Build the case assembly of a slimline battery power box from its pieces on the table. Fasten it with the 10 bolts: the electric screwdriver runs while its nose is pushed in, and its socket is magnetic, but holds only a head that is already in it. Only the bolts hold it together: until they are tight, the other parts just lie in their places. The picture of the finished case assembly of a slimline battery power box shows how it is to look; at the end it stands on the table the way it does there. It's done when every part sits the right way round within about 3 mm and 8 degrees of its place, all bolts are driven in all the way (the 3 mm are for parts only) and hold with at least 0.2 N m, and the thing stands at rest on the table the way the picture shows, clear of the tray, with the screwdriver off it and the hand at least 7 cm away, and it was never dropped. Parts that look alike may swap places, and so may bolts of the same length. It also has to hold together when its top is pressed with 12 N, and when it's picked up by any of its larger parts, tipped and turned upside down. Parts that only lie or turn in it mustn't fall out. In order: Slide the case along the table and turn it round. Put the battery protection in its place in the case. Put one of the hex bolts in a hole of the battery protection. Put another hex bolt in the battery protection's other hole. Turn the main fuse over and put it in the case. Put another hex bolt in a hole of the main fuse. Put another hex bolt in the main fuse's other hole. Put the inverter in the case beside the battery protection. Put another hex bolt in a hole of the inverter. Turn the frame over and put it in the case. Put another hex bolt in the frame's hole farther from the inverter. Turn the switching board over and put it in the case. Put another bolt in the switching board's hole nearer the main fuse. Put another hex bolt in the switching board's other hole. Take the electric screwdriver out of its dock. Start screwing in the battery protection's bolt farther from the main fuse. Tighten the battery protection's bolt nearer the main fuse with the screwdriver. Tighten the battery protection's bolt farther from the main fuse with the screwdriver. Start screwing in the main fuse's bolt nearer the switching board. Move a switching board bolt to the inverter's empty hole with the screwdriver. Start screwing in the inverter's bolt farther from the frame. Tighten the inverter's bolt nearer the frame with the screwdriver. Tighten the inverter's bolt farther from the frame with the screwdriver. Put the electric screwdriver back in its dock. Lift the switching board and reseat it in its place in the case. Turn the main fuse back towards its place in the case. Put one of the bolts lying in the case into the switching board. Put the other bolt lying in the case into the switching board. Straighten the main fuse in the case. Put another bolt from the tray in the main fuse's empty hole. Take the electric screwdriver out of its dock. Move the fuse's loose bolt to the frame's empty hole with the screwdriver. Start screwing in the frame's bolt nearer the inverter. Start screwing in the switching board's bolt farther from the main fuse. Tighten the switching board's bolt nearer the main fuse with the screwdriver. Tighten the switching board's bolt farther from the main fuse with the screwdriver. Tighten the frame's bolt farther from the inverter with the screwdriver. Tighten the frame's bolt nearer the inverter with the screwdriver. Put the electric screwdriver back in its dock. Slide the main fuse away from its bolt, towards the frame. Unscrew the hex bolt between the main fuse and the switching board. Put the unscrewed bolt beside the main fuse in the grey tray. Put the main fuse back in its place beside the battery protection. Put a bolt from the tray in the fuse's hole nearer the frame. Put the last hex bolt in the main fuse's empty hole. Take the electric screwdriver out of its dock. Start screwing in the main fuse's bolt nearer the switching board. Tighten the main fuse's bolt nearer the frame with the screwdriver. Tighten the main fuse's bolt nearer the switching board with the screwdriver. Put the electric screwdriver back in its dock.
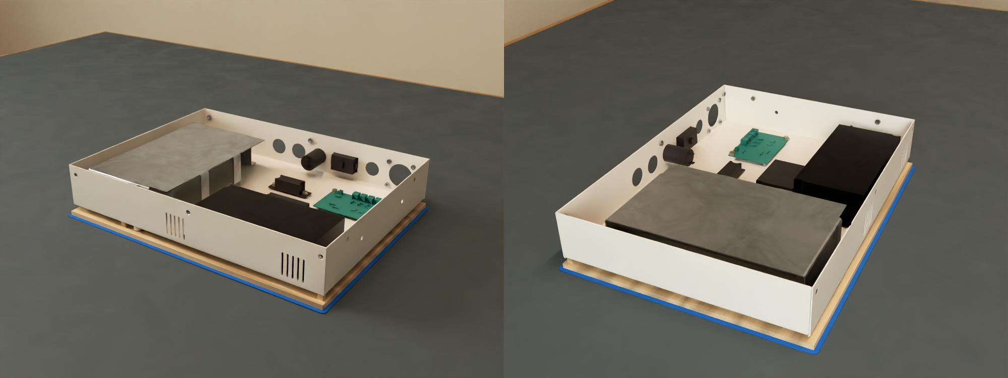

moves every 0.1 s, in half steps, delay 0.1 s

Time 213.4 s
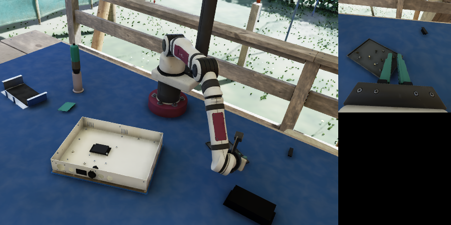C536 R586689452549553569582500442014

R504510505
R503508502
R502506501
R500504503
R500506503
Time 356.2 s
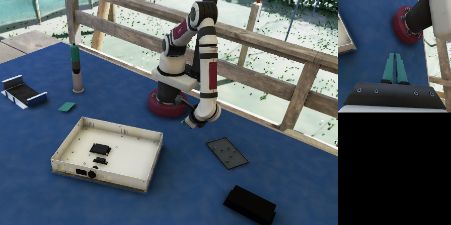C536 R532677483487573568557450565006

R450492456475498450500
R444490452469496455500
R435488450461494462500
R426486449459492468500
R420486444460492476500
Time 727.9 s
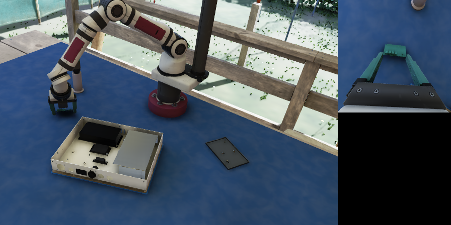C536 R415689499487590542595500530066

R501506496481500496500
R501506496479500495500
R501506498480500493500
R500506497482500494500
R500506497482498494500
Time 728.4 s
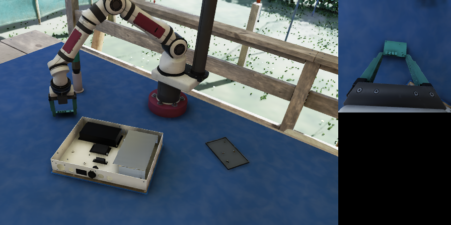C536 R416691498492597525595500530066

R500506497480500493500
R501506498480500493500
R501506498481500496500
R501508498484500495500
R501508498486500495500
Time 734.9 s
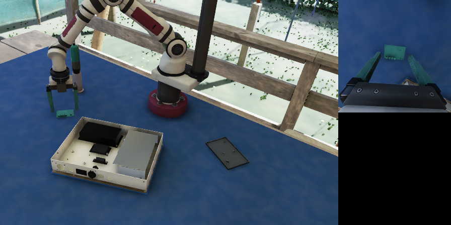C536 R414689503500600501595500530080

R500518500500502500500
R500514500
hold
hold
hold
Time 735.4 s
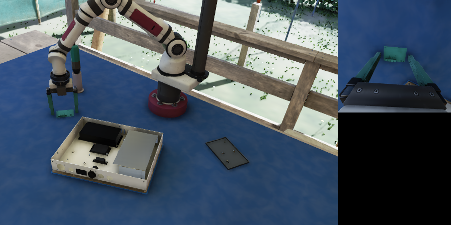C536 R414693503500600501596500529080

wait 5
R500502500
R500504500
R500504500
R500504500
hold
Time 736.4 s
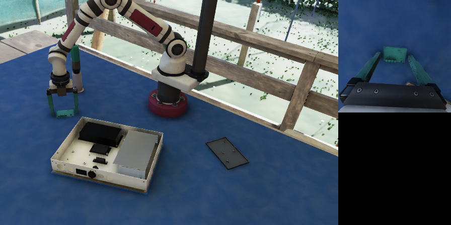C536 R414693503500600501596500529080

R499502502
R499502502
R500504500
hold
R500504500
R501506498
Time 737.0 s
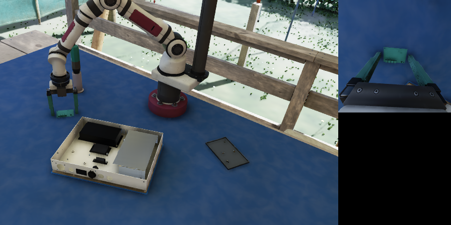C536 R414694503500600501596499529080

R500500500
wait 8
R500500500500500500460
R500500500500500500460
R500500500500500500460
R498500499500500500490
R500500500500500500490
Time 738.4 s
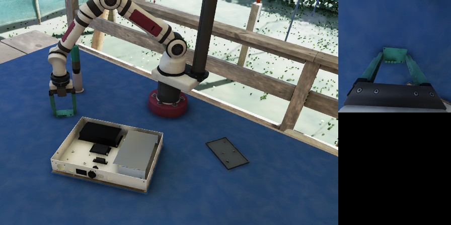C536 R414694503500600501596500529065

R500500500500500500490
hold
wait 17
R500494500
R500476500
R506462499
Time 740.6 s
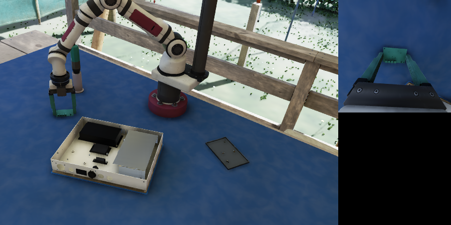C536 R414693503500600501596500529065

R521460505
R539462511
R558466515
R573472519
R582478520
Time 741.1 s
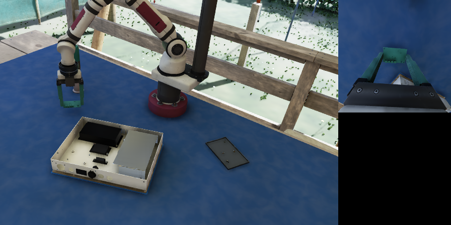C536 R424683505499600501596501529065

R584480517502502497500
R588482502501506496500
R586484481501512496500
R571488450500520497500
R552490424500526497500
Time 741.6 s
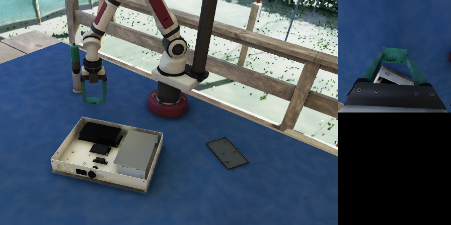C536 R446677505499600502598500522065

R541490409498528496500
R537492405497528498500
R538494407497528498500
R539494405497528498500
R538494404497526498500
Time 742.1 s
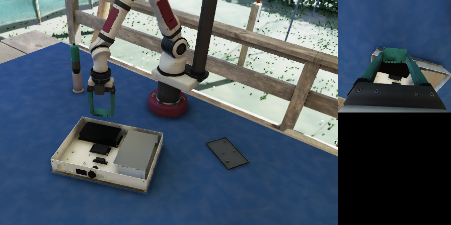C536 R457675481500600502600500496065

R525498404497522498500
R498506407497516498500
R474510414497512498500
R458512422
R453514429
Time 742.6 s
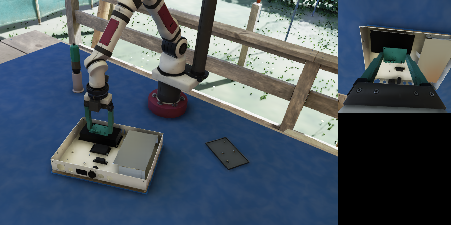C536 R457676457502600502598499480065

R451518438
R453522446
R460524456
R469524465
R479526475
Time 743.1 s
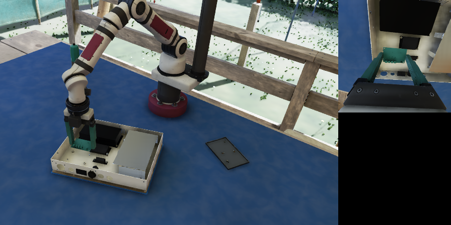C536 R445681443502600502598498480065

R486526485
R493524493
R498518496
hold
R500502500
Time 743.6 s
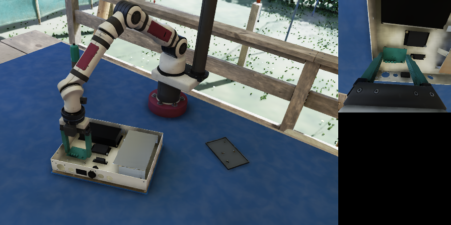C536 R443687440501600501598499480065

hold
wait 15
R501504498497500500500
R500506497497502500500
R500508497497502500500
R500508497497502500500
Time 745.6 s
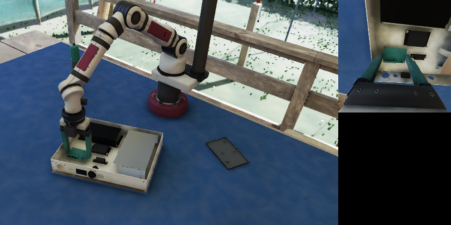C536 R443688440501600499598499479065

R498508499497500500500
R500508500497500500500
R500506500497500500500
R500504500
R500504500
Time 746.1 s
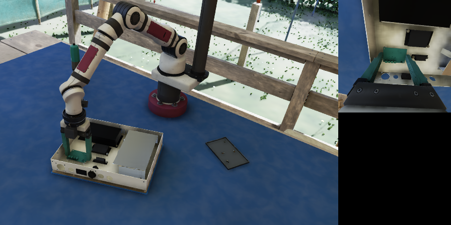C536 R443690439501600497598499479065

hold
R501504498
R501506498
R500500500
hold
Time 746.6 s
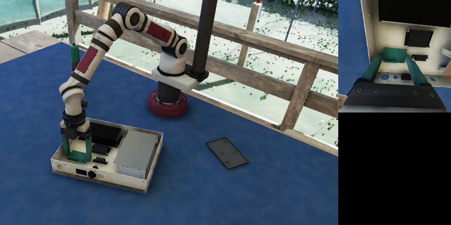C536 R443690439501600497598498479065

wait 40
R499500502
hold
R499500502
hold
hold
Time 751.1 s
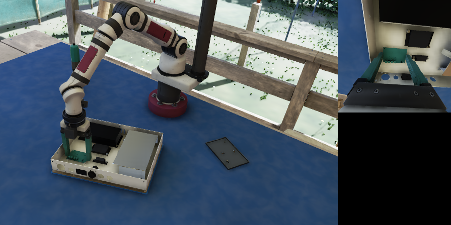C536 R443690440501600497598499479065

hold
hold
hold
hold
hold
hold
hold
hold
hold
hold
hold
hold
hold
hold
hold
R500500500500500500514
R500500500500500500508
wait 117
R500486500
R500464500
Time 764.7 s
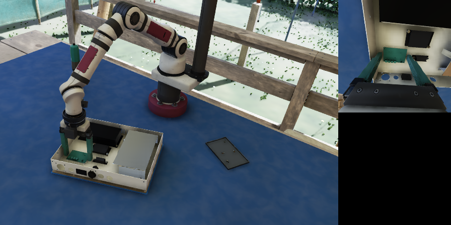C536 R443690440501600497598499479073

R500448500
R501444498500500500503
R511442491500496500500
R527438480500492500494
R550446469498486499500
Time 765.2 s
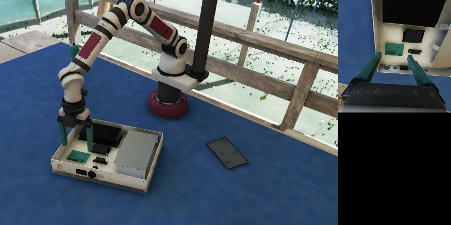C536 R444677439500600497598499480076

R572466459498480499484
R589486453498476499500
R597498452497474498500
R599502456497474498500
R601502462497474498500
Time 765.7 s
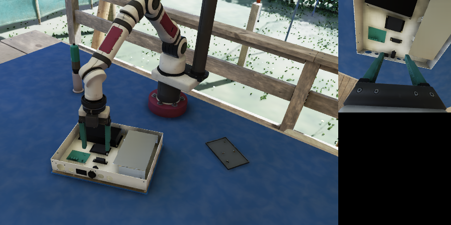C536 R463669428501600495600499499060

R603500471495474496500
R603500474495474496500
R602502478497474498500
R603502484497474498500
R605502492497474498500
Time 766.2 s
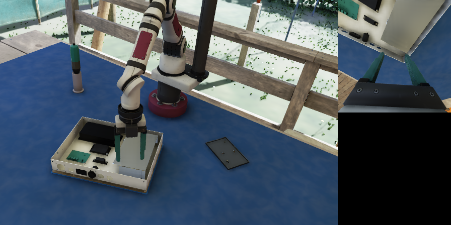C536 R491669420503600493597499523060

R608500497497474498500
R609500503496474495500
R609504507496472495500
R607506513498472496500
R605504519498474496500
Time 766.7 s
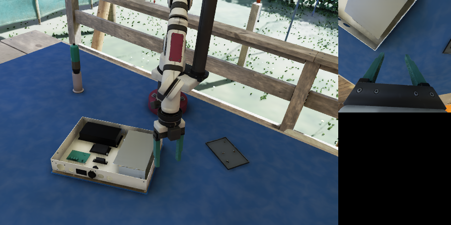C536 R519669419506599491589499546060

R603502525498474496500
R604504531498472496500
R603504535498472496500
R599504537498474496500
R595502542498474496500
